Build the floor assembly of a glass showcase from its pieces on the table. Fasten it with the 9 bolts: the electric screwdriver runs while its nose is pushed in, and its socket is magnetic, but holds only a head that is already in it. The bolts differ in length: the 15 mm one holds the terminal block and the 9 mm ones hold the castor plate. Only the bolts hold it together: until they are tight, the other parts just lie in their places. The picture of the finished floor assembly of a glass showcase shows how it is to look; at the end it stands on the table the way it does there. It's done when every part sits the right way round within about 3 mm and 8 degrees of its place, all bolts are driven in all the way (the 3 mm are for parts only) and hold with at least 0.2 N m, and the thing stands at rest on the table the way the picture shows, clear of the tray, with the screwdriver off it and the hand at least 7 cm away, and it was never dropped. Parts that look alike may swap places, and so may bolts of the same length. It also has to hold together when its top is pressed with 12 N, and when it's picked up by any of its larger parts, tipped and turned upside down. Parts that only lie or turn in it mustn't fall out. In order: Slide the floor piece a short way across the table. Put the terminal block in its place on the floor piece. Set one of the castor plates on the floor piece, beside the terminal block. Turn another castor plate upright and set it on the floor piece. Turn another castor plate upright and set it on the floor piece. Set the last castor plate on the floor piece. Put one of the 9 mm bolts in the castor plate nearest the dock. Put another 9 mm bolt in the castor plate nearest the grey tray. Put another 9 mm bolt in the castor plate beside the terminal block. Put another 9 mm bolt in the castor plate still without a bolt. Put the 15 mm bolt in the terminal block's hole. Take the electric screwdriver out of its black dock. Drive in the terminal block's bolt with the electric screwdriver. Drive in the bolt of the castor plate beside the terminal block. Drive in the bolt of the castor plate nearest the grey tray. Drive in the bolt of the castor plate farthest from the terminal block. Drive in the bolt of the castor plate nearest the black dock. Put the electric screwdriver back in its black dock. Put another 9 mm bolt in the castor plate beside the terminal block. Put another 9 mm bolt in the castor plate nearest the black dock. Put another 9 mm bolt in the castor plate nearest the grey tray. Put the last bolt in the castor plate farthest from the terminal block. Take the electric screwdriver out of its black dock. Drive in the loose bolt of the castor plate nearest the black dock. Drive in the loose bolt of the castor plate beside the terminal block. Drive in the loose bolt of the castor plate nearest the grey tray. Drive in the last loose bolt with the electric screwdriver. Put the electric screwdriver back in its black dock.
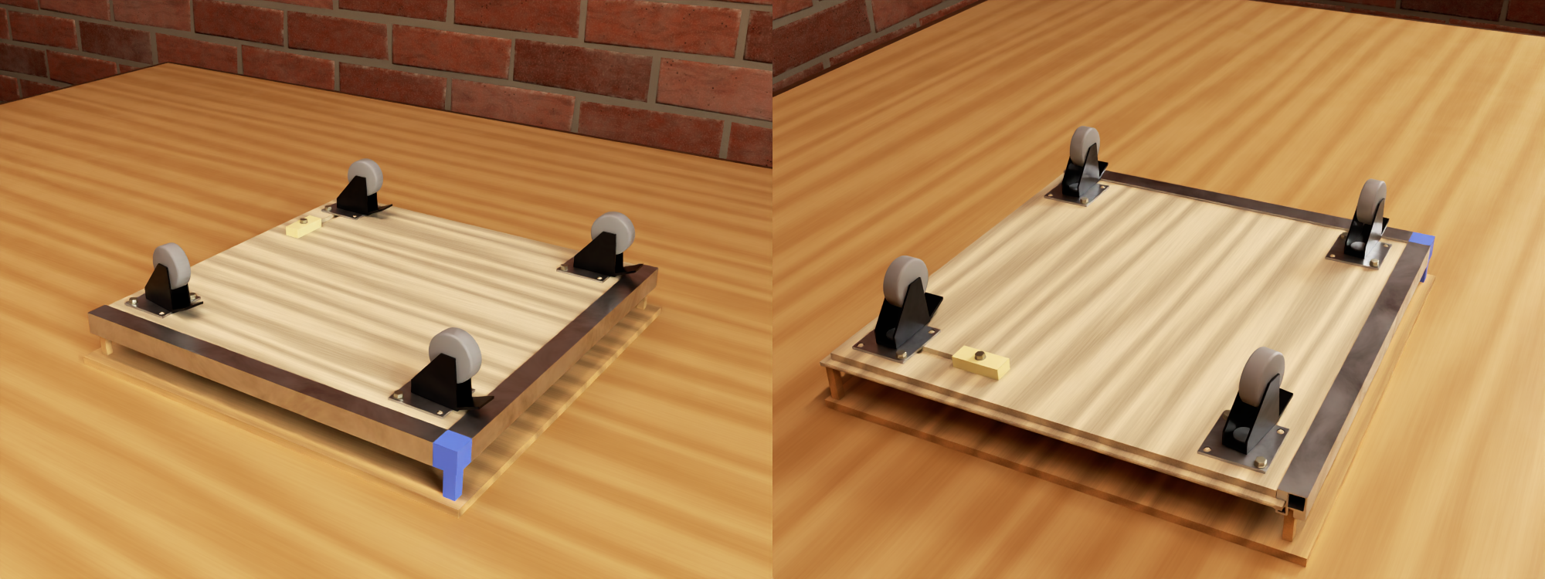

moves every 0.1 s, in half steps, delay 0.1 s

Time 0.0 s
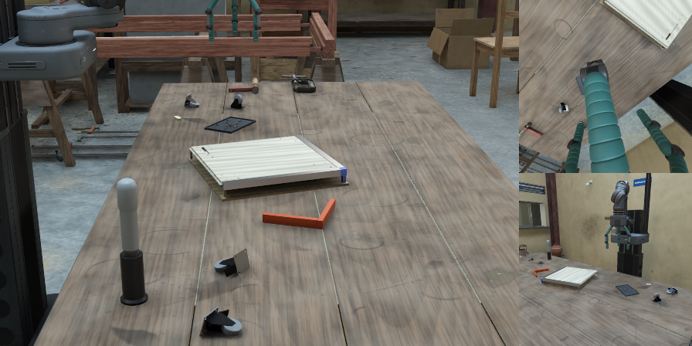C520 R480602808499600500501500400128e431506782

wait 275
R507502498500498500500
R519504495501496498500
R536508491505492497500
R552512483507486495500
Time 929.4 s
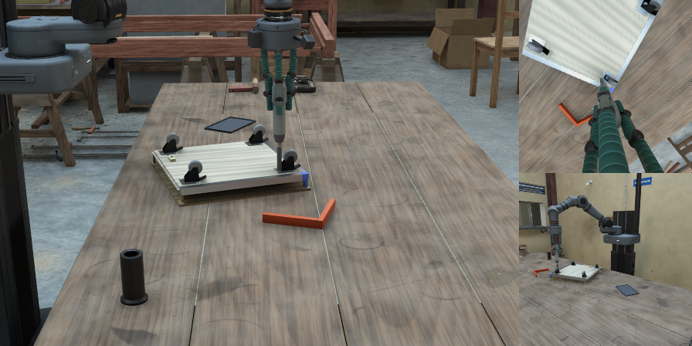C520 R510620685501600503502497600033e457525702

hold
R497498500
R496498502
R496498502
R496498502
hold
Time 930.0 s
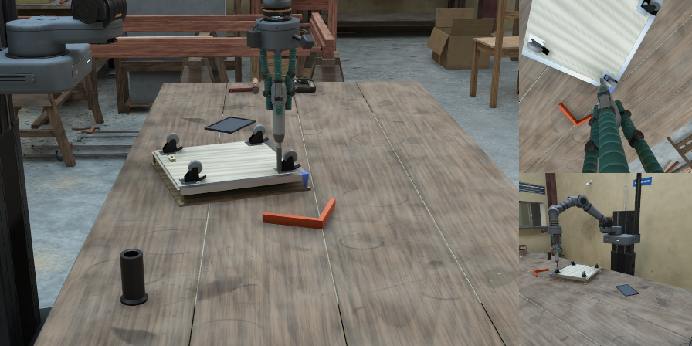C520 R510620685502600502502498600033e456525702

hold
R500500500
R503500500
R506498499
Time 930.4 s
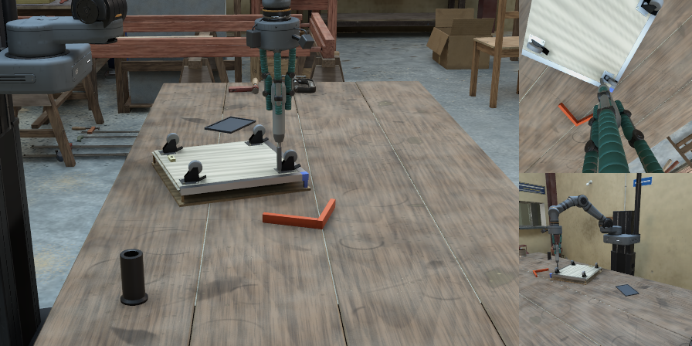C520 R510620685502600502502498600033e456525702

R507498498
R506498499
R503500500
R499500502
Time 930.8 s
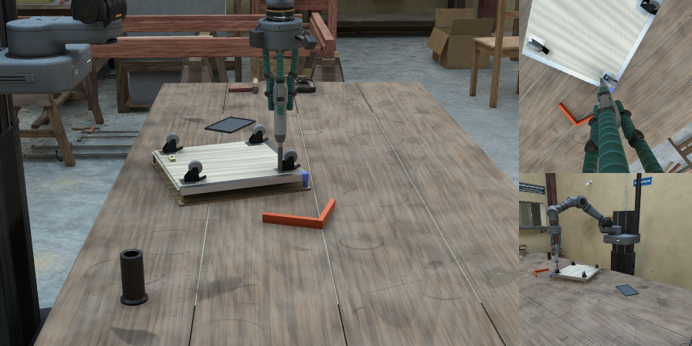C520 R511620685501600503502497600033e458526701

R496498502
hold
hold
R500498500
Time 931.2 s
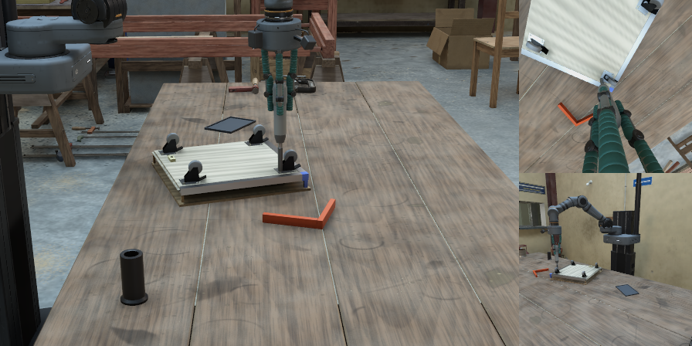C520 R511620685502600502502498600033e457525702

hold
R500500500
R499504502
R499508502
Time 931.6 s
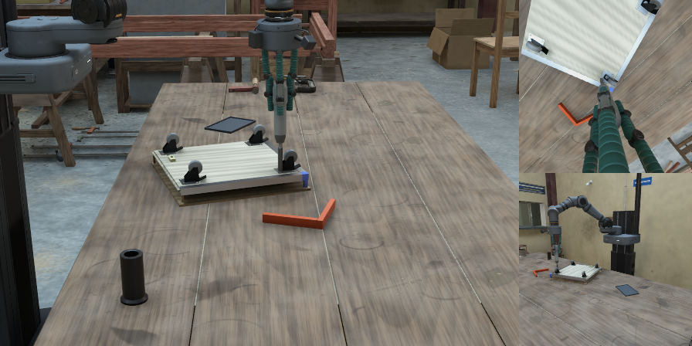C520 R511620685501600502502498600033e457526702

R500510500
R500508500
hold
R499508502
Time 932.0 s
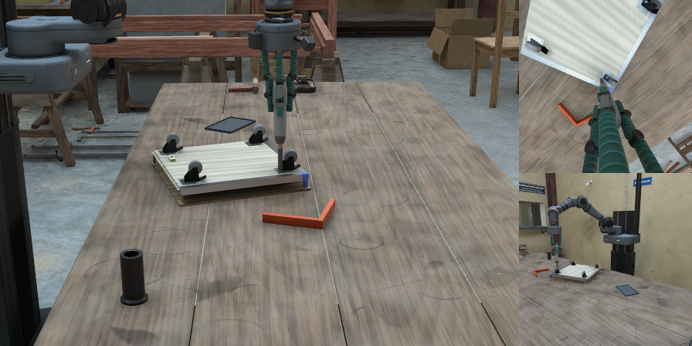C520 R511621685502600502502498600033e458526702

hold
R500508500
R500508500
R500510500
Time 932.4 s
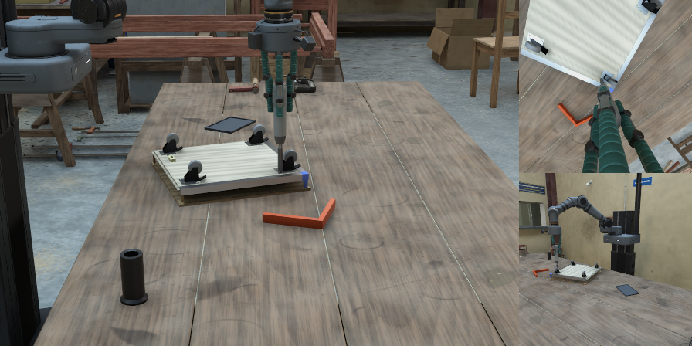C520 R511621685502600502502498600033e457526702

hold
hold
hold
hold
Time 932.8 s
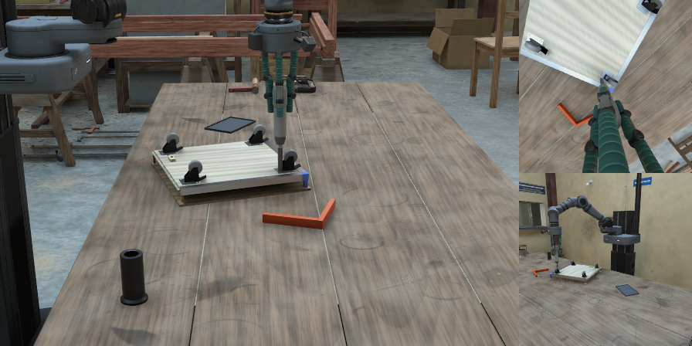C520 R511621685502600502502498600033e458526702

R500510500
hold
hold
hold
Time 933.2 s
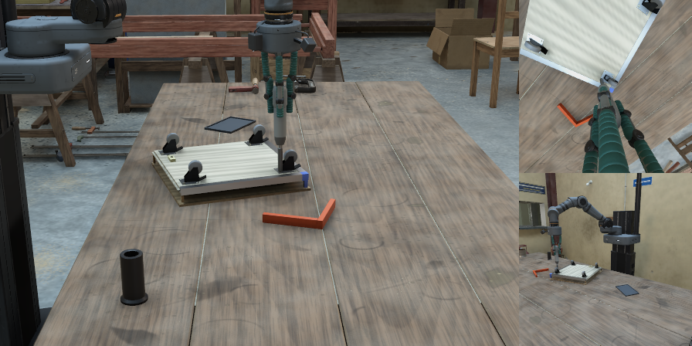C520 R511622685502600502502498600033e458526701

hold
R499510502
hold
hold
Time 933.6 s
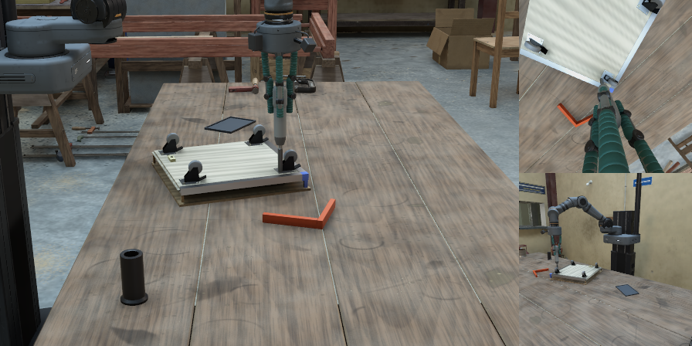C520 R511622685502600502502498600033e458526702

R500510500
hold
hold
hold
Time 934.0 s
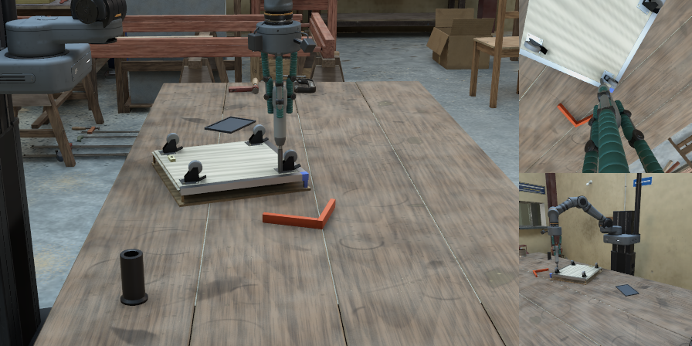C520 R511622685502600502502498600033e458526702

hold
R500510500
hold
hold
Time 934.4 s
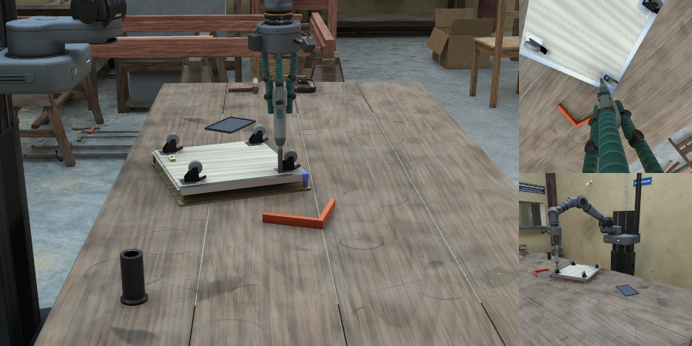C520 R511622685502600502502498600033e458526702

R500510500
hold
hold
hold
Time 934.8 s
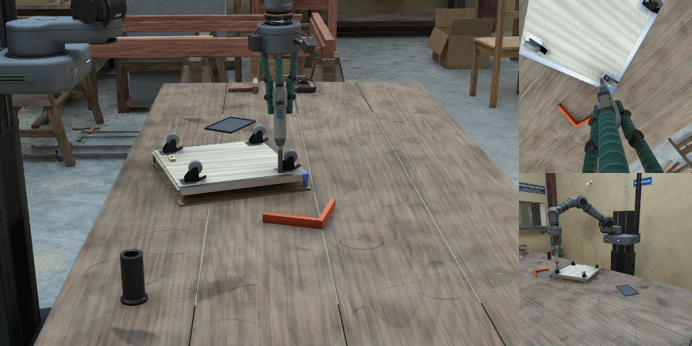C520 R511622685502600502502498600033e458526701

R500510500
hold
hold
hold
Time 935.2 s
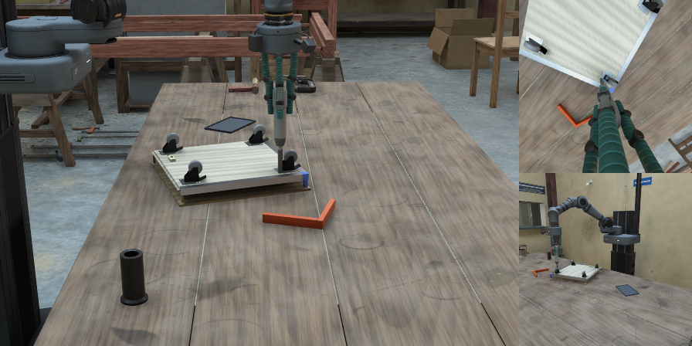C520 R511622685502600502502498600033e458526701

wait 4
Re501510508
hold
hold
hold
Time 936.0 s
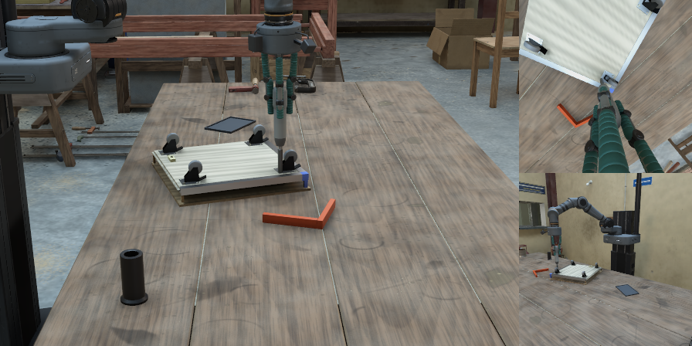C520 R511622685502600503502497600033e458527702

R500510500
hold
hold
hold
hold
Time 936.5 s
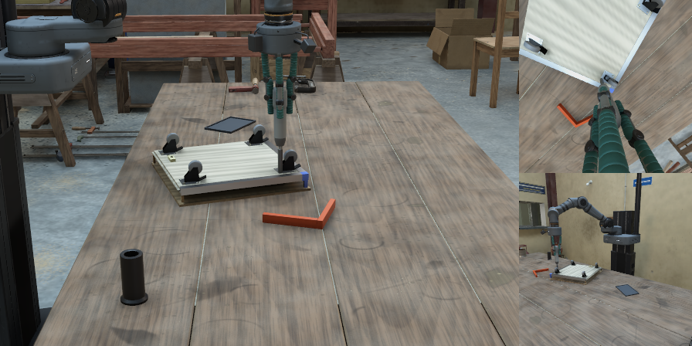C520 R511622685502600502502498600033e458527703

hold
hold
hold
hold
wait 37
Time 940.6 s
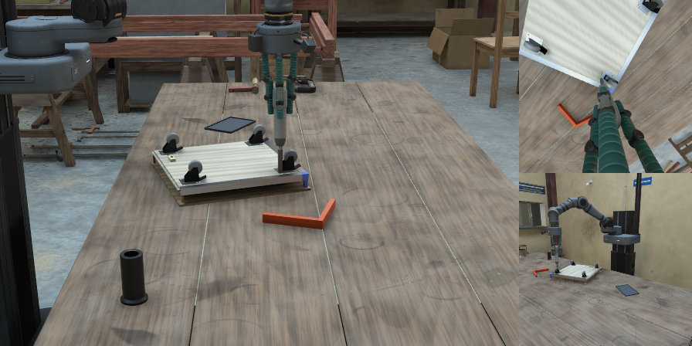C520 R511622685502600502502498600033e458527703

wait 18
R500508500
R500504500
R500494500
R500482500
R498466499
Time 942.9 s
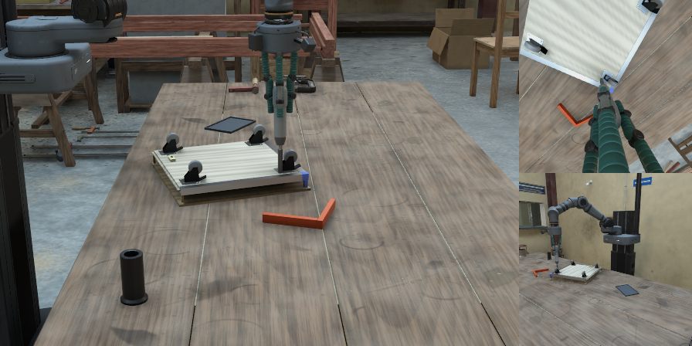C520 R511621685502600502502498600033e458527703

R498448499
R497446500
R499452502
R500464500
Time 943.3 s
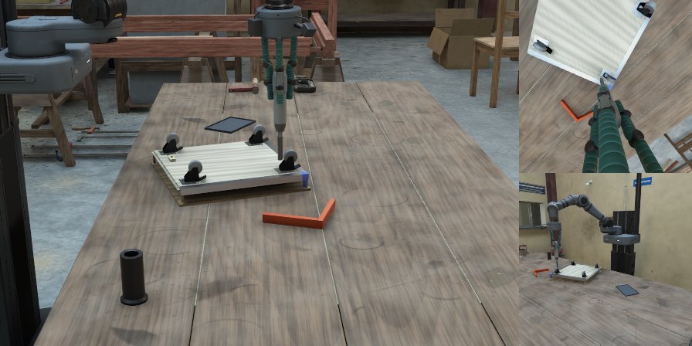C520 R511612685502600503502497600033e456524703

R500476500
R498488499
hold
hold
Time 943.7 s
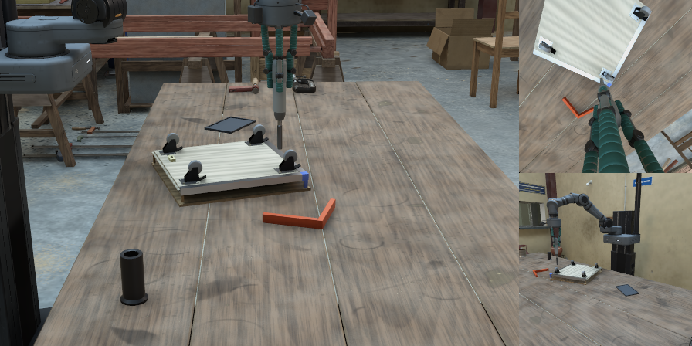C520 R511607685501600503502497600033e454522703

hold
hold
B500496500
B500486500
B501473500
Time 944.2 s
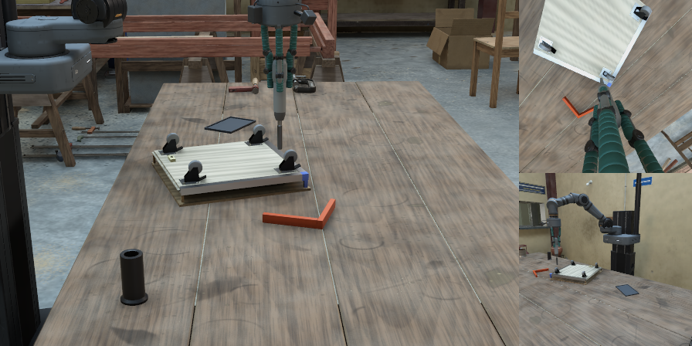C520 R511607684501600502502498600033e454522702

B501461499
B501451499
B502444499
B501440499
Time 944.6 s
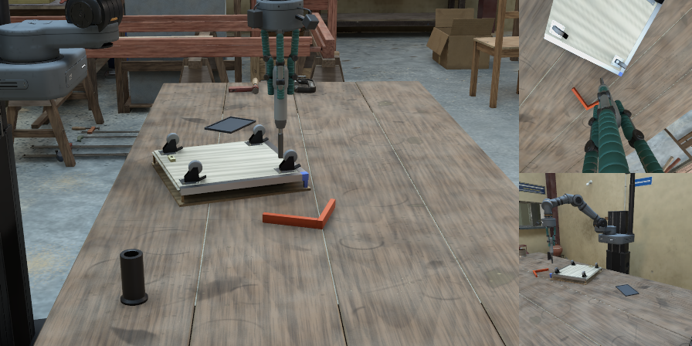C520 R511607665502600503502497600033e455522686

B501439499
B502442499
B501448499
B501456499
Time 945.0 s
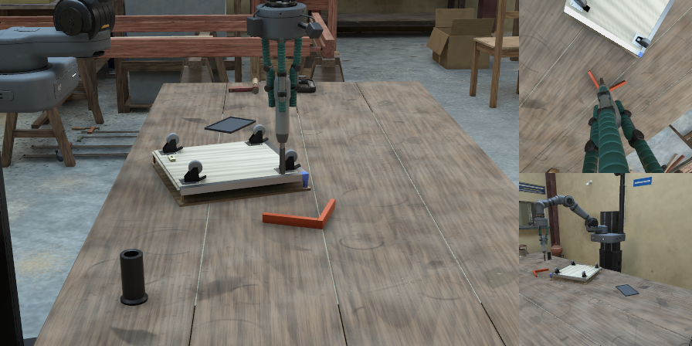C520 R512607638502600503503497600033e455522659

B501466500
B500479500
B500492500
hold
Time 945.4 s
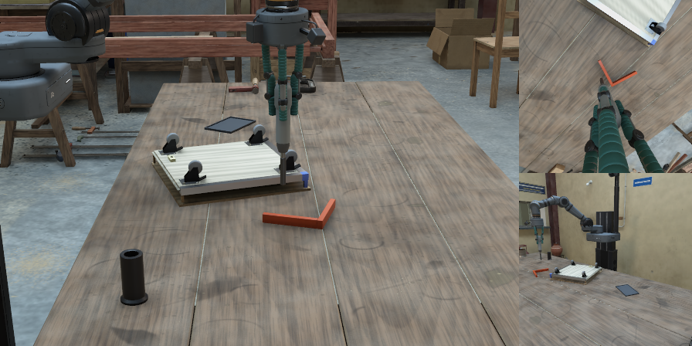C520 R511607624501600503503497600033e455522643

hold
hold
hold
hold
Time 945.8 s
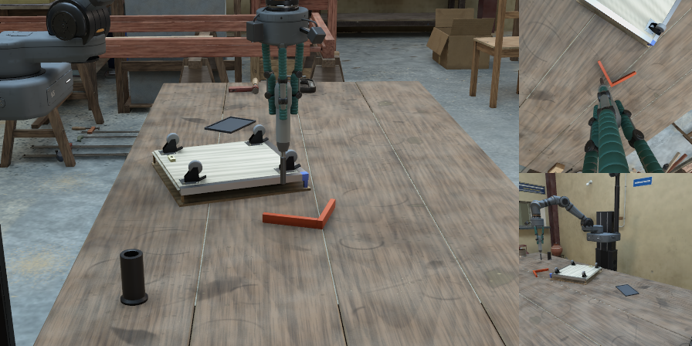C520 R512607625501600502503498600033e455522643

hold
hold
hold
hold
hold
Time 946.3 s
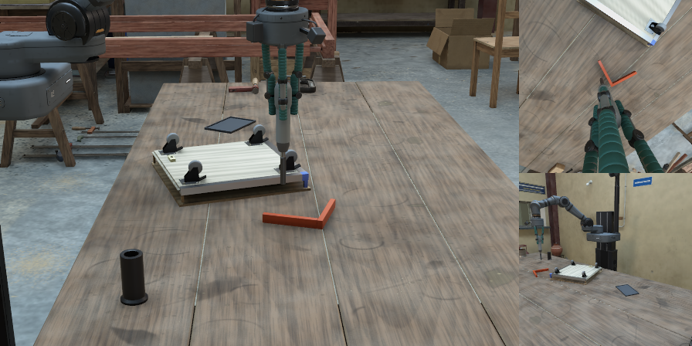C520 R512607625501600503503497600033e455522643

R495498496
R487496487
R476494475
R465492464
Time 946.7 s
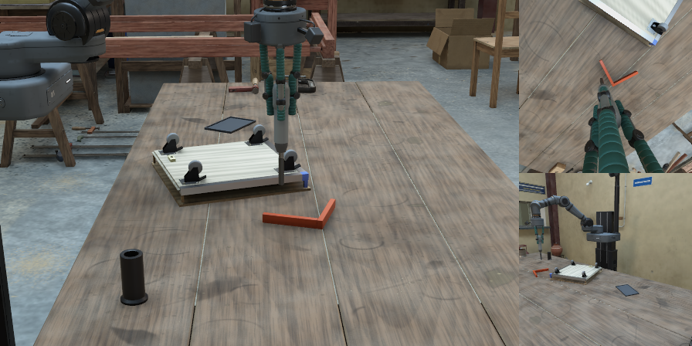C520 R511607624502600502503498600033e455521643

R455490451
R445490437
R438488427
R434486426
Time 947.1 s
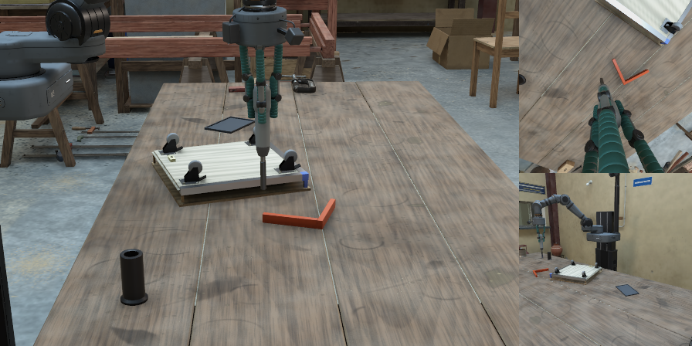C520 R500605611502600503503497600033e448517638

R433488424
R433492424
R435492424500500503500
R436492427
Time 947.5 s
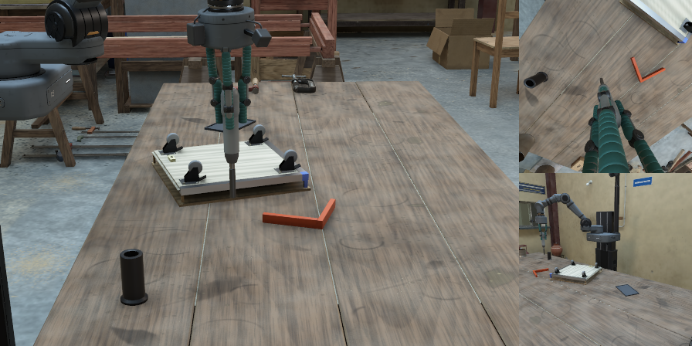C520 R485603594502600503503497600033e440513629

R434488426
R431486423
R431488423
R434492423
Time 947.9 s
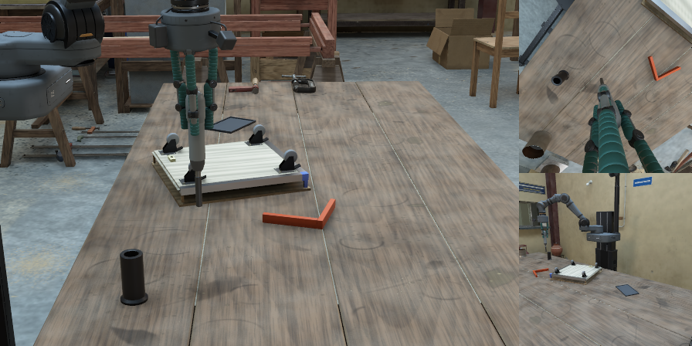C520 R470601577501600503503497600033e433511620

R438494424
R438492424
R442494429
R445498437
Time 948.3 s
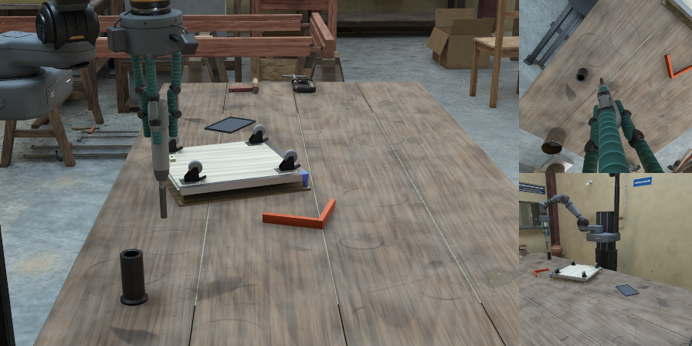C520 R457599560501600503503497600033e426512609

R455504448
R467512458
R479518472
R489520486
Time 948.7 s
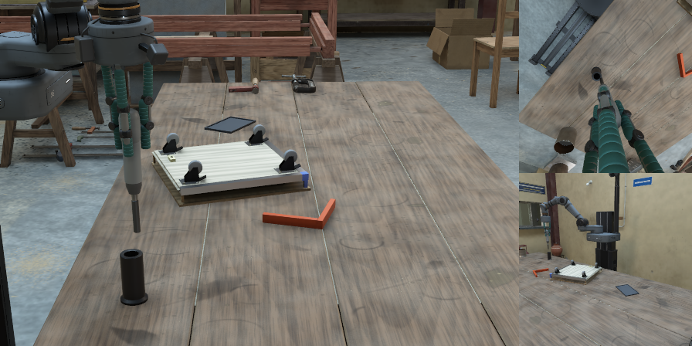C520 R448602549502600503503497600033e421514600

R497516495
R500510500
R500504500
hold
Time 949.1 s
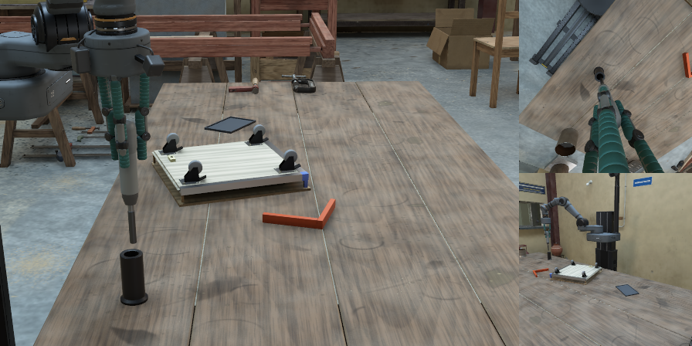C520 R447605548501600503503497600033e421516598

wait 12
R500500500
R500502500
R497504500
R494514501
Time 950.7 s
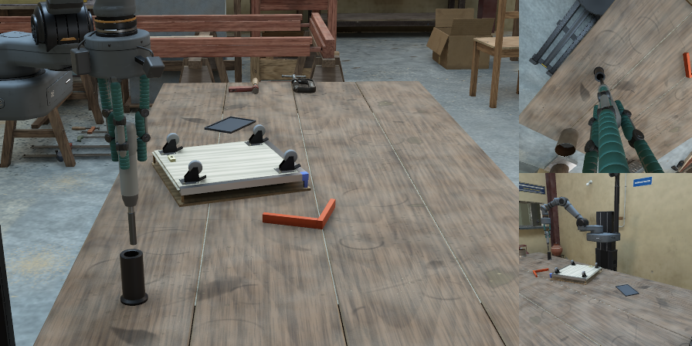C520 R447606548502600503503497600033e421516598

R494526498
R494540498
R498552499
R500558500
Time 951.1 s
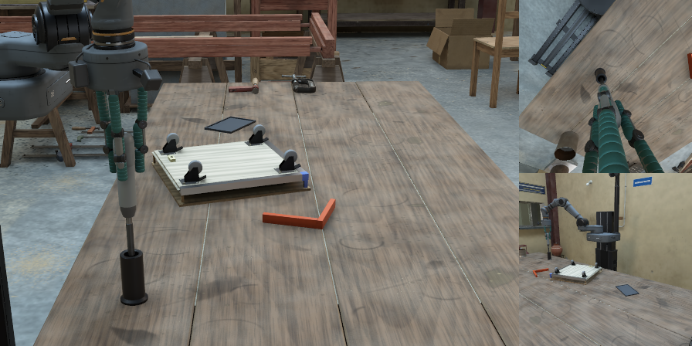C520 R446612547502600503503497600033e421518596

R499554502
R499540502
R499524502
R499510502
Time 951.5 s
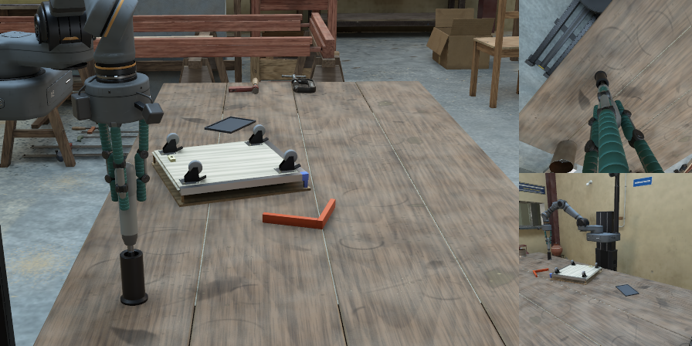C520 R446624547501600503503497600033e423522594

hold
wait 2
R500498500
R500502500
R498506499
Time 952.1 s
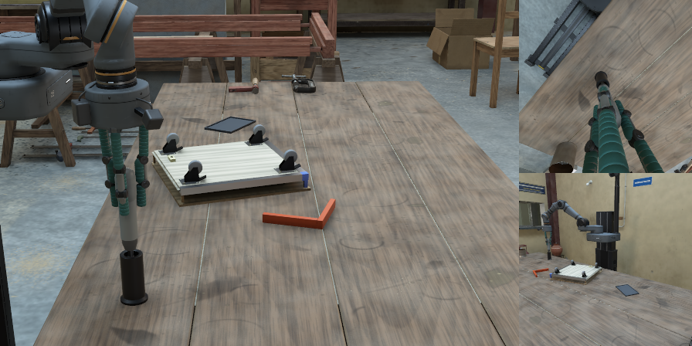C520 R445625548501600503503497600033e423523593

R498506499
R498506499
R499508502
R499508502
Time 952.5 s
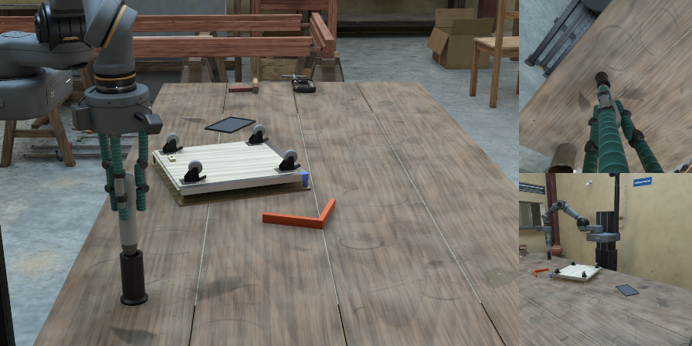C520 R445628547501600503503497600033e424524593

R499508502
R500508500
R500508500
R498508499
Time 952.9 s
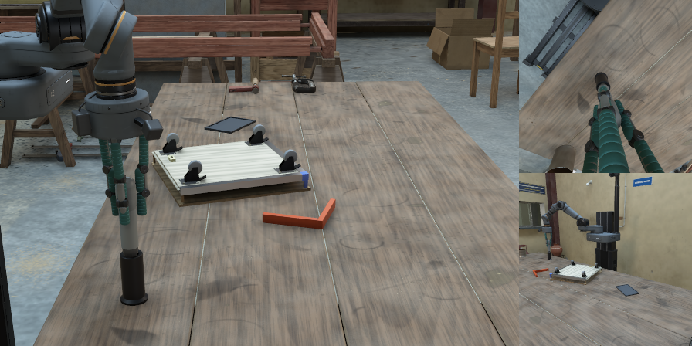C520 R445630548502600503503497600033e424525592

R498506499
R498498499
hold
hold
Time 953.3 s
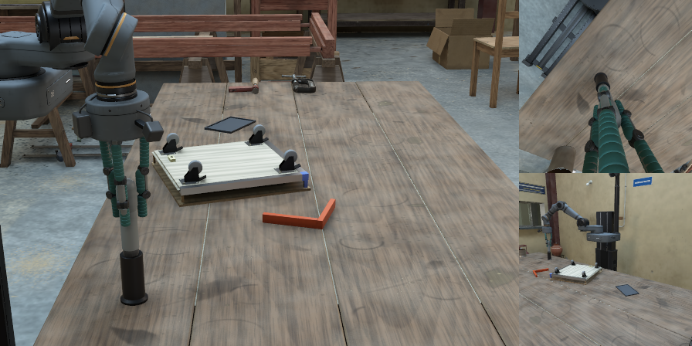C520 R446630548502600503503497600033e424525592

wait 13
R497500497499500502537
hold
hold
hold
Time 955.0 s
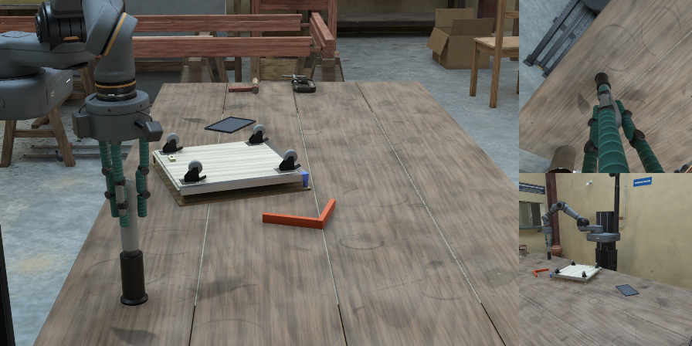C520 R445630547502600503503497600040e424525592

hold
hold
hold
hold
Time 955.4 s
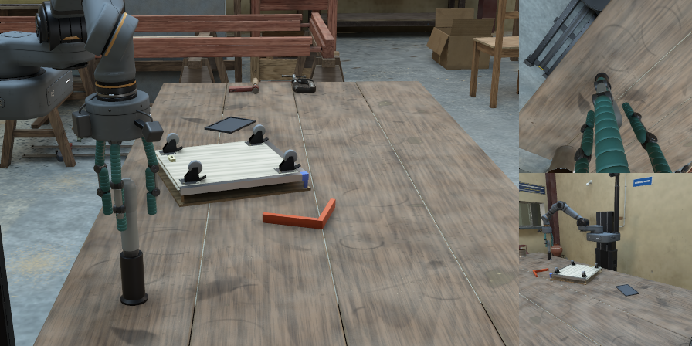C520 R445630547501600502503498600070e424525592

hold
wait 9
R500498500
R500496500
R500494500
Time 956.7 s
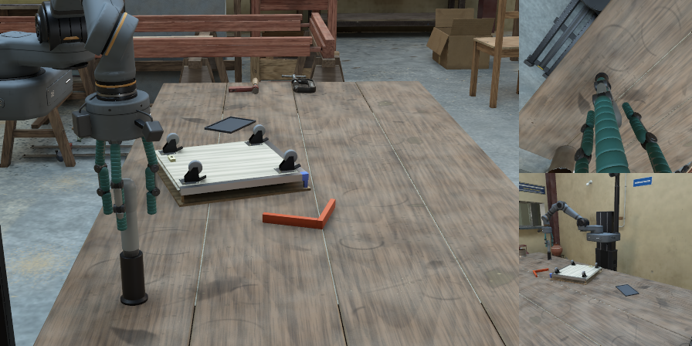C520 R445630547501600502503497600070e424525592

R500484500
R500472503
R499456502
R499444502
